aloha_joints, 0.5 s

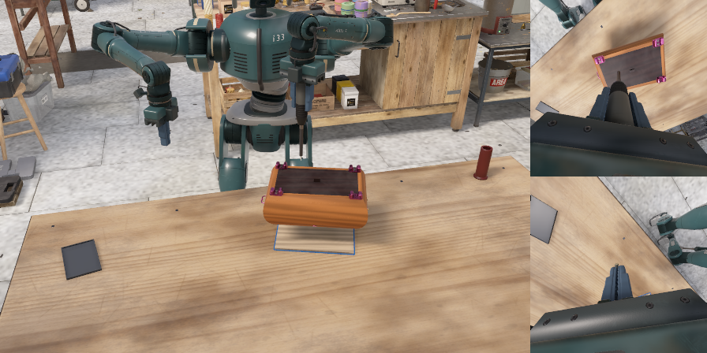R joints 117 53 -116 105 -76 83 155, 451 -261 272, 0 -1 -100, -95 31 0, 2. L joints 115 27 -93 76 110 -103 18, 510 140 417, 0 0 -100, 54 84 0, 32. Torso joints 415. Base. Camera 1807 141 994, -85 -7 -53, -7 100 -3
[2.002, 0.471, -1.621, 1.319, 1.913, -1.802, 0.313, 0.29, 2.043, 0.924, -2.023, 1.828, -1.319, 1.441, 2.708, 0.01, 0.415, 0.000, 0.000, 0.000]

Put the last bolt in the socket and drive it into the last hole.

[1.977, 0.494, -1.629, 1.241, 1.873, -1.809, 0.208, 0.00, 2.043, 0.924, -2.023, 1.829, -1.319, 1.441, 2.709, 0.00, 0.415, 0.000, 0.000, 0.000]
